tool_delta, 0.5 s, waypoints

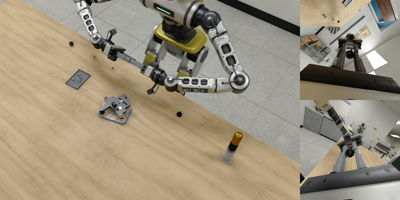R -68 1045 1008, 80 0 -60, -46 -65 -61, 30. L -47 1044 993, -80 0 60, -39 -77 -51, 25. Base. Camera 1228, 2 80 60, 100 -2 0

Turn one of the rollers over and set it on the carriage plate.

R476472326539452500515 L572523475552537515493 B500500500
